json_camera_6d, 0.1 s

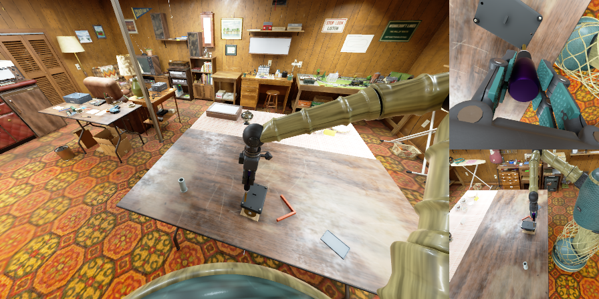R 109 128 685, 0 77 63, -19 62 -76, 33. Camera 1631, 0 -77 -63
{"arm": {"position": [0.109, 0.128, 0.685], "rotation": [0.982, 0.117, -0.147, -0.188, 0.621, -0.761], "gripper": 0.033}}

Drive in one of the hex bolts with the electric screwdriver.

{"arm": {"position": [0.108, 0.128, 0.686], "rotation": [0.982, 0.117, -0.147, -0.188, 0.622, -0.760], "gripper": 0.000}}
